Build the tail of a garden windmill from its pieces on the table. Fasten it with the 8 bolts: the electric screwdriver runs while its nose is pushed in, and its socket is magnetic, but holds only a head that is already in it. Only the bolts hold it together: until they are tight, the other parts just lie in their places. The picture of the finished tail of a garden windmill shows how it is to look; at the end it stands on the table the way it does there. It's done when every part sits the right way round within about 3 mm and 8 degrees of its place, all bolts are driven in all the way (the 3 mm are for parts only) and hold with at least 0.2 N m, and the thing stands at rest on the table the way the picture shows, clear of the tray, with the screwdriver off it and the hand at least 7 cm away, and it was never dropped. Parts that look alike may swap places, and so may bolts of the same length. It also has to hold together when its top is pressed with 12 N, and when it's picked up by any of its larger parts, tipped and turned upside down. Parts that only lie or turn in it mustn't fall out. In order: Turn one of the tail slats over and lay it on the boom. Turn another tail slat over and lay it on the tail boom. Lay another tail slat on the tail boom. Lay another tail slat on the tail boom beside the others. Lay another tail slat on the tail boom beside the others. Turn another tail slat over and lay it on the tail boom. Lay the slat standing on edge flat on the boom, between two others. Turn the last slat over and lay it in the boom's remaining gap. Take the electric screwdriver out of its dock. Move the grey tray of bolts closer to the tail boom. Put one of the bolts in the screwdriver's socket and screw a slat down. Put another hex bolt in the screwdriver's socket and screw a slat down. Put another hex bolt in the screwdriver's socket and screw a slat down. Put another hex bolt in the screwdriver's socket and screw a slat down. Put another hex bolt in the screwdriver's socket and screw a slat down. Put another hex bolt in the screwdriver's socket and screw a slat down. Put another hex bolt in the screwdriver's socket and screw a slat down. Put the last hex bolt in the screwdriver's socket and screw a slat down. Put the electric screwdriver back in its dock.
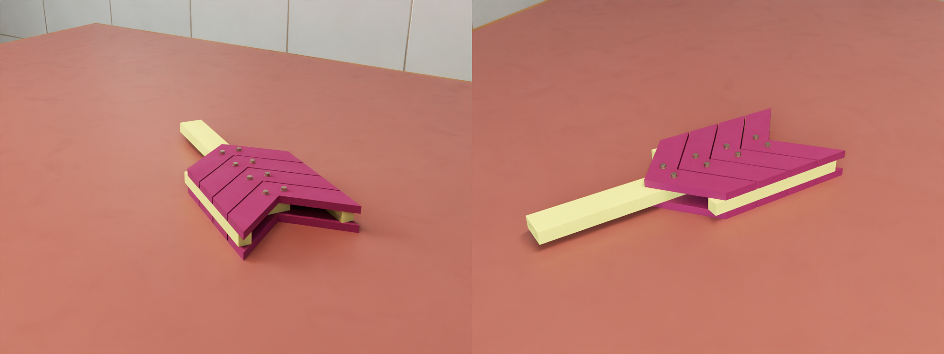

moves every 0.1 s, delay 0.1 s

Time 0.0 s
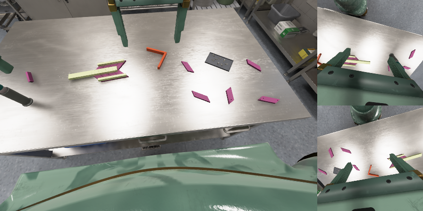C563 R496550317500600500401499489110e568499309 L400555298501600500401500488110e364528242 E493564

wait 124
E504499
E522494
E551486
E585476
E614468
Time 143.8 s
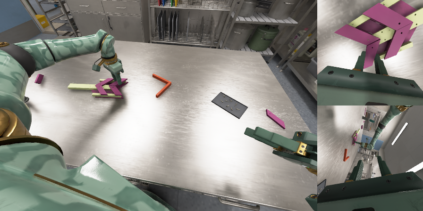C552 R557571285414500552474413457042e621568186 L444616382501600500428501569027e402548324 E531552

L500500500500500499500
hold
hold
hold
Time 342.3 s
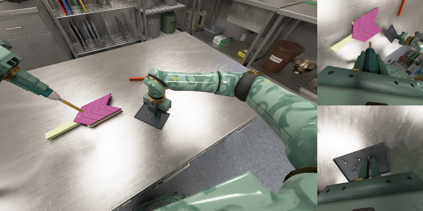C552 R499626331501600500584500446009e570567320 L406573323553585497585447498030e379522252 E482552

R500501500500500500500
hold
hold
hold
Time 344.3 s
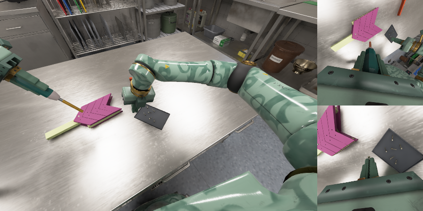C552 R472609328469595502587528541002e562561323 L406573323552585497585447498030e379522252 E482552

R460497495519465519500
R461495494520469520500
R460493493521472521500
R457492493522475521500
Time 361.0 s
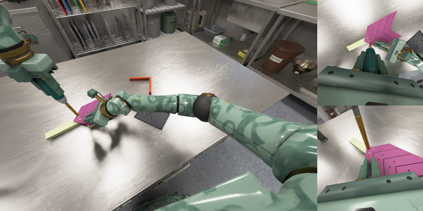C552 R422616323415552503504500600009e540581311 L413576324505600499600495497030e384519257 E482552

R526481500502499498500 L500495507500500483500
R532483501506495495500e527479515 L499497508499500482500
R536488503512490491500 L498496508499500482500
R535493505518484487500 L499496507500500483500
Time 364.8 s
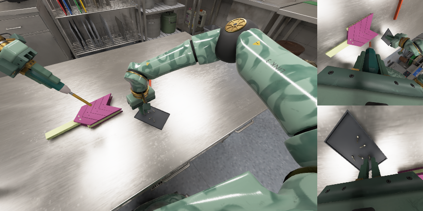C552 R482624336500600499418500443009e546536325 L412573330553585498585447498030e383529259 E482552

R500503499
hold
hold
R500500499500499500491
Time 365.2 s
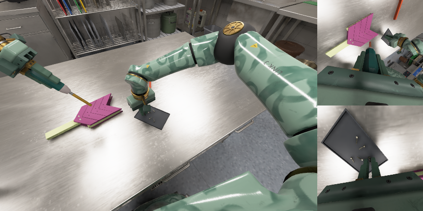C552 R482626336500600499418500443009e546537325 L412573330553585498585447498030e383529259 E482552

hold
R500500499500500500500
hold
hold
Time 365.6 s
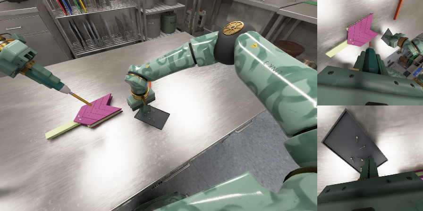C552 R482626336500600499418500443002e545537325 L412573330553585498585447498030e383529259 E482552

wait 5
R501499500
R501496500
R500491500500501500500
R499486499500503501500
R496483498500508503500
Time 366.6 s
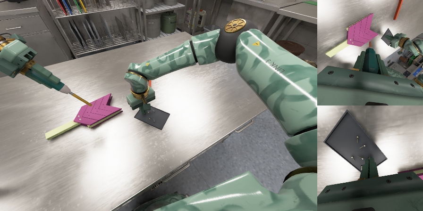C552 R482623336500600499417499444002e546536325 L412573330553585498585447498030e383529259 E482552

R490480497499518505500
R484479496498527507500
R480481496497534509500
R478484496495539511500
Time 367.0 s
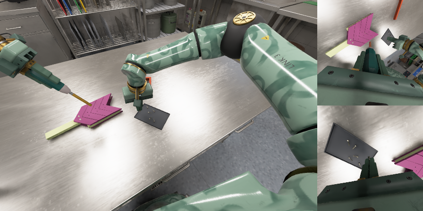C552 R477615335491600499404491473002e548533325 L412573330553585498585447498030e383529259 E482552

R476487495493542514500
R474489495491543515500
R474492497488541516500
R475495497487538517500
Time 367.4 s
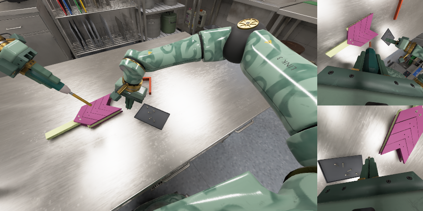C552 R466609333470596499411473537002e551536326 L412573330553585498585447498030e383529259 E482552

R477496497485536518500
R477496496483534518500
R474496495481533520500
R472494495480530522500
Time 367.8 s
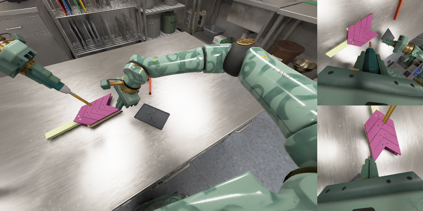C552 R455608332446584500453470583002e555546326 L412573330553585498585447498030e383529259 E482552

R471493495479526522500
R472493495480521521500
R472497496484516519500
R474501497488512515500
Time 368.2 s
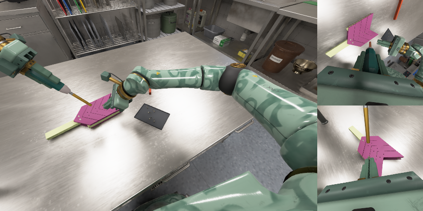C552 R442605330423563501494491599002e557562323 L412573330553585498585447498030e383529259 E482552

R480505499493507509500
R485508500497503504500
R489507499
R493504498
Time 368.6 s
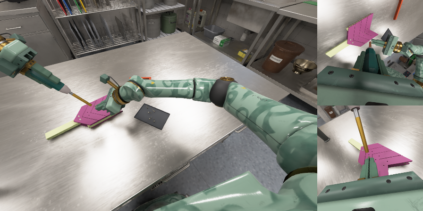C552 R434607330416554503504501600002e552571319 L412573330553585498585447498030e383529259 E482552

hold
hold
hold
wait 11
R500499500500500500508
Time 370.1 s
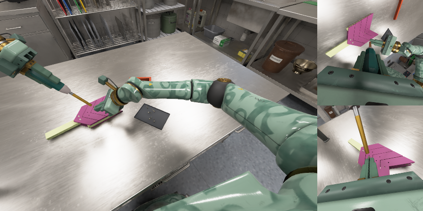C552 R432608330416554503504500600002e550572318 L412573330553585498585447498030e383529259 E482552

R499497499
R498496499
R498494499
R498494499500500501508
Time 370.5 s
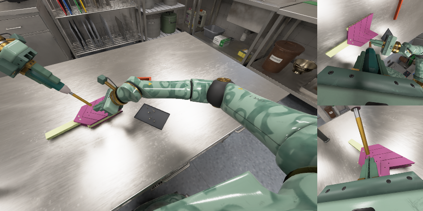C552 R432607330416554503504500600002e550572318 L412573330553585498585447498030e383529259 E482552

R498494499
R498494500
R497494500
R497493499
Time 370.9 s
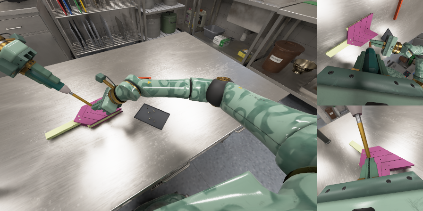C552 R431605330416554503504500600002e549571319 L412573330553585498585447498030e383529259 E482552

R497492499
R497494499
hold
R499496499
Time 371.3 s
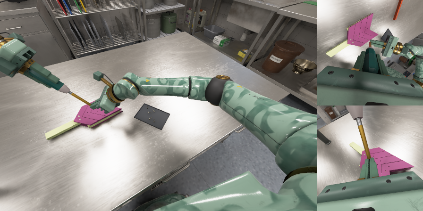C552 R430604330416555503504501600002e548570319 L411572330553585498585447498030e383529259 E482552

R500498500
R501500500
R501501499
R501501499
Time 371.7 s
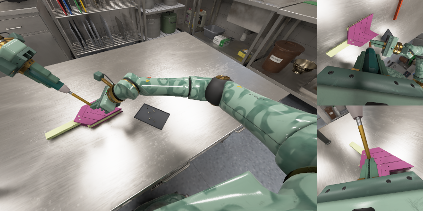C552 R430604330416554503504500600002e548570319 L411573331553585498585447498030e383529259 E482552

hold
hold
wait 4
R501499499500500500514
R501499499500500500507
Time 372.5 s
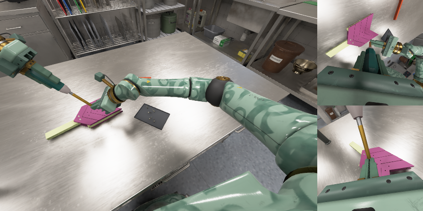C552 R430605330416554503504500600002e549571319 L412573330553585498585447498030e383529259 E482552

hold
R500500500
hold
R502500499
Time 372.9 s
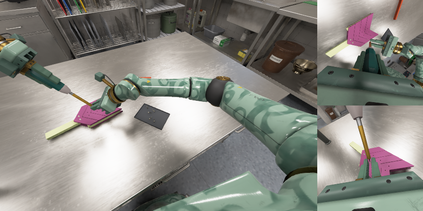C552 R431605330416554503504500600009e549571319 L412573330553585498585447498030e383529259 E482552

R504499499 L500498499500500501500
R507499500 L501498499
R505502501 L502499500500500504500
R500507502 L504499501500500509500
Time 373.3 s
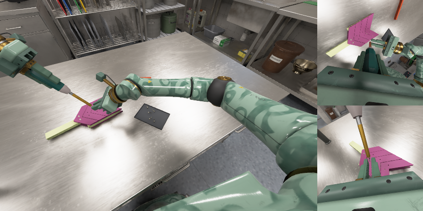C552 R432605330416554503504500600009e550571319 L412573330552585497585448498030e383529259 E482552

R494511503500500501500 L505499501501500514500
R489515504 L506499501501500518500
R486517504501500501500 L507498502501500520500
R487517502 L508499503501500521500
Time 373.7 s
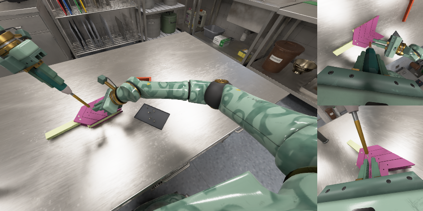C552 R430610332415553503504501600009e547573317 L414574331533594498594467497030e385524260 E482552

R491515501 L507499503501500519500
R495511500 L506501502501500515500
R497508500 L504505500500500510500
R498504500 L502509499500500505500
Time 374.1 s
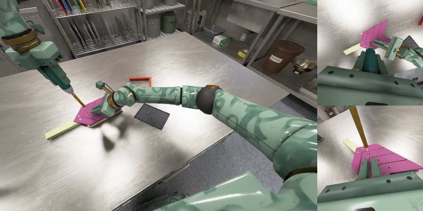C552 R425617333415553503504500600009e542576315 L416574333505600500600495497030e390518264 E482552

R500504499 L501509499
L500507500
R501504500 L500504500
hold
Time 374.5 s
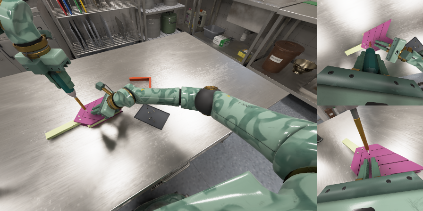C552 R424617333414552503504500600009e541577314 L417579333500600500600500497030e391520265 E482552

hold
hold
hold
hold
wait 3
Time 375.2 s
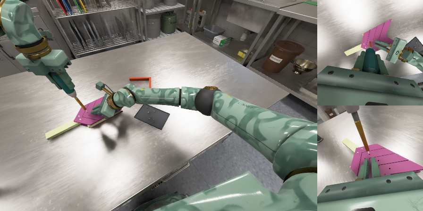C552 R424617333414552503504500600009e541577314 L417579333500600500600500497030e391520265 E482552

hold
hold
hold
hold
hold
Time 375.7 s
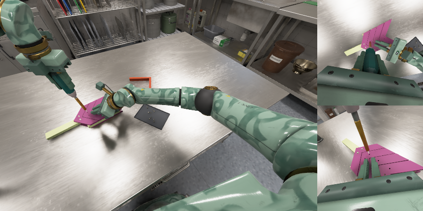C552 R424617333414552503504500600009e541577314 L417579333500600500600500497030e391520265 E482552

hold
L500500500
L499501500
L499502500
L500503500
L500502499
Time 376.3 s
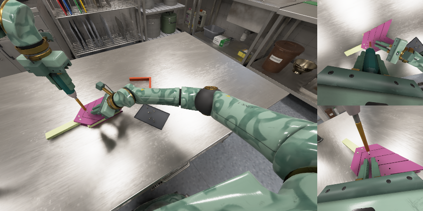C552 R424617333414552503504500600009e541577314 L417580333500600500600500497030e391520265 E482552

L500501499
L500501500
L501501500
hold
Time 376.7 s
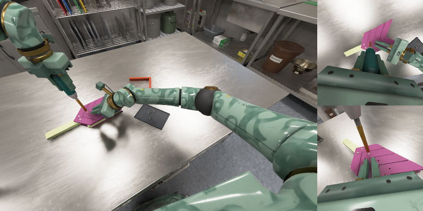C552 R424617333414552503504500600009e541577314 L417581333500600500600500497030e390521265 E482552

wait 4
L500500500
L500503500
L500504500
L500504499
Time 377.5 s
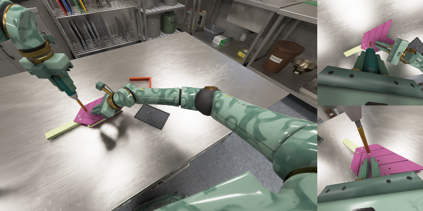C552 R424617333414552503504500600009e541577314 L417582333500600500600500497030e390522266 E482552

L500504499
L500505500
L500505500
L500504500
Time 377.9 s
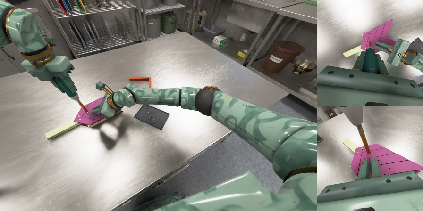C551 R424617333414552503504500600009e541577315 L417584333500600501600500497030e390523266 E482552

hold
L500504500
L500505500
hold
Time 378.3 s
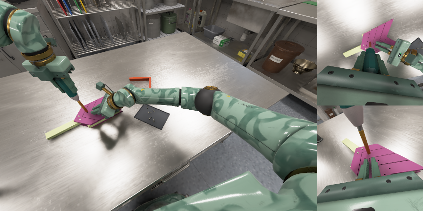C551 R424617333414552503504500600009e541577315 L417584333500600500600500497030e390523266 E482552

hold
hold
hold
L500505500
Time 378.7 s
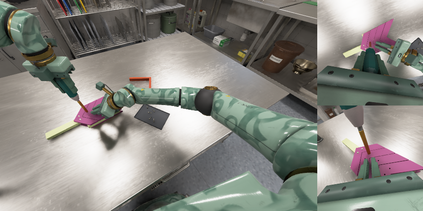C551 R424617333414552503504500600009e541577315 L417584333500600500600500497030e390523266 E482552

hold
hold
hold
hold
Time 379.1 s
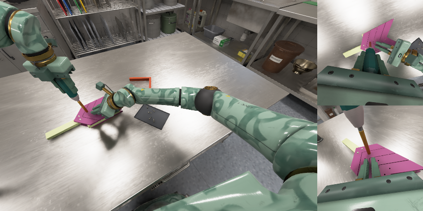C551 R424617333414552503504500600009e541577315 L417584333500600500600500497030e390523266 E482552

hold
L500505499
hold
hold
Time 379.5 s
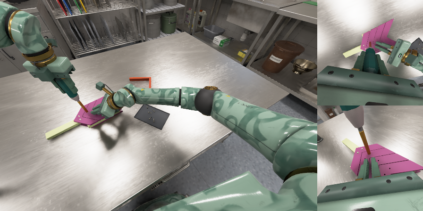C551 R424617333414552503504500600009e541577315 L417585333500600501600500497030e390523266 E482552

hold
L500505500
hold
hold
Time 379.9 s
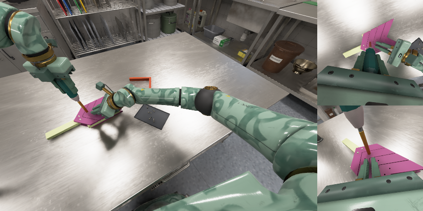C551 R424617333414552503504500600009e541577315 L417585333500600501600500497030e390523266 E482552

hold
hold
L500505500
hold
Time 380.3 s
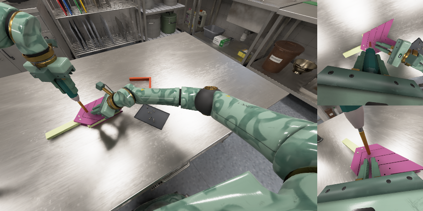C551 R424617333414552503504500600009e541577315 L417585333500600501600500497030e390523266 E482552

hold
hold
L500505500
hold
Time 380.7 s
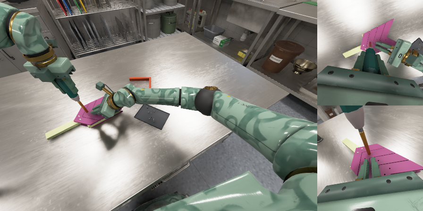C551 R424617333414552503504500600009e541577315 L417585333500600500600500497030e390523266 E482552

hold
hold
L500505499
hold
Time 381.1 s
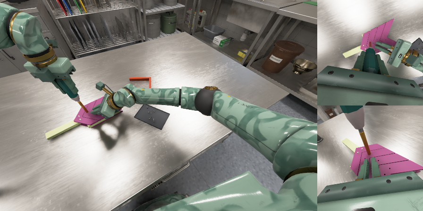C551 R424617333414552503504500600009e541577315 L417585333500600500600500497030e390523266 E482552

hold
L499505500
hold
hold
